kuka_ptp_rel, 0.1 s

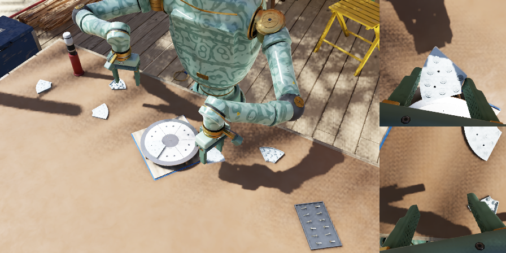R joints 90 48 -71 126 133 -128 103, 432 -189 122, 0 1 -100, 32 -95 -1, 73. L joints 74 39 -50 95 123 -143 -8, 557 251 84, -1 0 -100, 95 -30 -1, 64. Torso joints 203. Base. Camera 1171 527 976, -57 -34 -75, -50 86 0

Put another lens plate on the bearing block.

L: PTP_REL {A1 0.58, A2 -0.46, A3 -0.76, A4 0.22, A5 0.49, A6 -0.03, A7 -2.87}
L: GRIP(57.5)
